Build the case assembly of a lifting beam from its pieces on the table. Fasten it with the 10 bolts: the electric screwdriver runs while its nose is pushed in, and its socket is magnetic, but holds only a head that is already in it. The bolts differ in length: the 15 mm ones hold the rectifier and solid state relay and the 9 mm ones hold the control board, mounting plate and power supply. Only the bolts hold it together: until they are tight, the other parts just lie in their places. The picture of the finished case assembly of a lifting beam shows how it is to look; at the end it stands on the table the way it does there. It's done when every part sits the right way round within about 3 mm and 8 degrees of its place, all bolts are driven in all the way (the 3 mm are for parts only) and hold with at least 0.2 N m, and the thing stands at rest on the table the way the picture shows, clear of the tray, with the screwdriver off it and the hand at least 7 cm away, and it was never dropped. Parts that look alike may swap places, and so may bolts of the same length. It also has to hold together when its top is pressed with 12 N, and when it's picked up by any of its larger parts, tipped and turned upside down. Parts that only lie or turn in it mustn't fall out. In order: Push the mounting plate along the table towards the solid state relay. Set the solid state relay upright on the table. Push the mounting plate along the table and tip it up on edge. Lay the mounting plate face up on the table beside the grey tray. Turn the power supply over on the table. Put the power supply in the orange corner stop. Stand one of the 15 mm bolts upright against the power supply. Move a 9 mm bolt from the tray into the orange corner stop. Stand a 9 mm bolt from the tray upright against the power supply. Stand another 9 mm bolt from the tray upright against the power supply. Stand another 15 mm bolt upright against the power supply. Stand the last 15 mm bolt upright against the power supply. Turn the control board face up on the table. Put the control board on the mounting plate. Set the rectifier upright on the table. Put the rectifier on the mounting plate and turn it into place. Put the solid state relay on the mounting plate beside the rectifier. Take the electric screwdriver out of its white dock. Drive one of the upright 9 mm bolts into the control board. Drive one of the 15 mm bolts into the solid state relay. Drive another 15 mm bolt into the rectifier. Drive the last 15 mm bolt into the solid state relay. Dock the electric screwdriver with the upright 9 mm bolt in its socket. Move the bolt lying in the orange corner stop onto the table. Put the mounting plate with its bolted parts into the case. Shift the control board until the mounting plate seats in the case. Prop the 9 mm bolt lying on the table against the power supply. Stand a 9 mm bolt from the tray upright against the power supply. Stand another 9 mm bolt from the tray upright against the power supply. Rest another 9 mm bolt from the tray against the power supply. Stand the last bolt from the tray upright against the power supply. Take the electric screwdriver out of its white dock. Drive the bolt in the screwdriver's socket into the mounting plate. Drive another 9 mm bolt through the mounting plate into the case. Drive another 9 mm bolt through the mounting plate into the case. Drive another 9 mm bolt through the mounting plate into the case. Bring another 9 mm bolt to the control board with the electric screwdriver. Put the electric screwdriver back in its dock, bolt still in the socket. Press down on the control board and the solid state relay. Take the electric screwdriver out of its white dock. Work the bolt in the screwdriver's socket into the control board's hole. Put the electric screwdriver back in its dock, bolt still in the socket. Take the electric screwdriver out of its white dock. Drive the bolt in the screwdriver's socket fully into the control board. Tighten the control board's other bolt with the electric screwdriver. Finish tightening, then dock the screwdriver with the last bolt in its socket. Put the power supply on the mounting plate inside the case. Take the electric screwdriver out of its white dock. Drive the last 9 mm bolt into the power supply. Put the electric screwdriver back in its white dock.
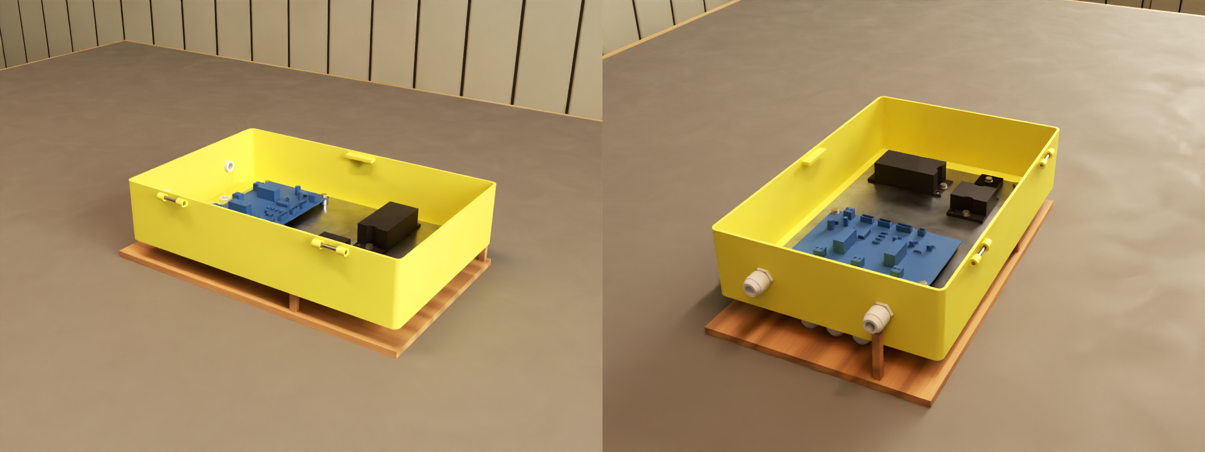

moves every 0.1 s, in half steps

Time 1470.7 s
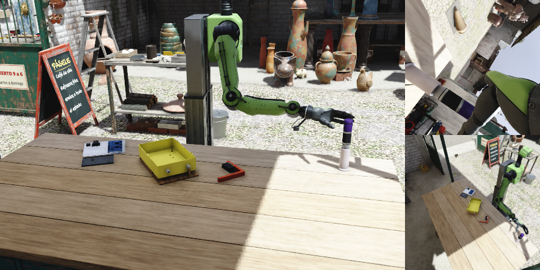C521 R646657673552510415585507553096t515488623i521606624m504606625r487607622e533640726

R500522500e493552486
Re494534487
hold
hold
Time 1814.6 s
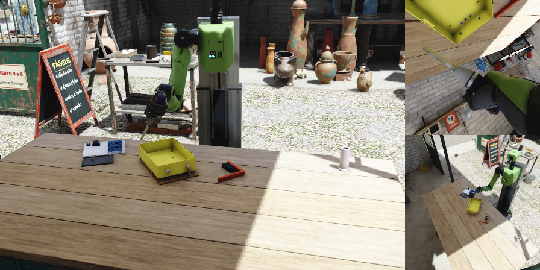C521 R442629663439478424562547437000t536563603i520535571m505534571r491530566e458658780

R521498492 B500500586
R516498497 B500500586
B500500584
R501498502 B500500581
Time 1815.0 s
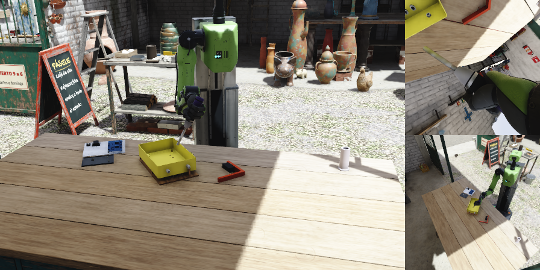C521 R485629649460479411576547454000t536563603i520535571m505534571r491530566e473658766

R493498503 B500500578
R485498505500500500500 B500500573
R478498506500502500500 B500500567
R471498505 B500500560
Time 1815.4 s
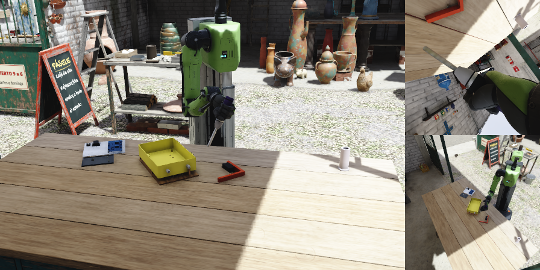C521 R518629645477478405583547469000t536563603i520535571m505534571r491530566e482658758

R466498503502504499500r499513486 B500500553
R459500502502504499500 B500500544
R454500502502504499500 B500500536
R449498500502504499500m500510483 B500500526
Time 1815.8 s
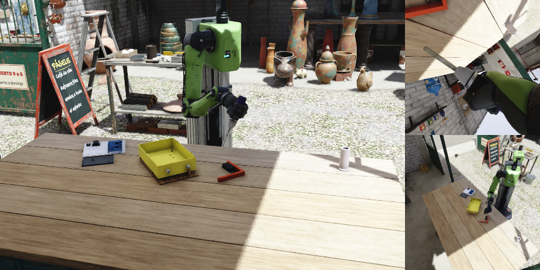C521 R530629646486478403586546477000t536563603i520535571m505534571r491530566e483658752

R448496498502504499500r499513487 B500500517
R444498498502504499500
R446498499503504501500
R455498499503504501500
